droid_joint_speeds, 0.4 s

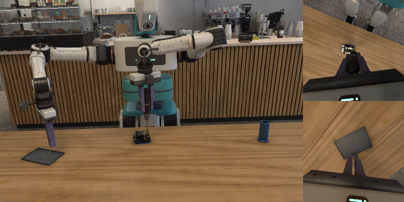R joints 109 63 -125 93 -82 72 79, 465 -401 48, 0 0 -100, -80 -60 0, 9. L joints 109 16 -98 108 107 -82 120, 356 9 156, -1 0 -100, -50 86 0, 31. Torso joints 291. Base. Camera 1406 72 552, -94 -4 -33, -3 100 -4

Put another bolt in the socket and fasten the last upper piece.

[-0.29, -0.15, 0.14, -0.70, 0.64, 0.19, -0.66, 0.93, 0.03, 0.01, 0.02, 0.00, 0.04, -0.02, 0.09, 0.84, 0.000, 0.000, 0.000, 0.000]
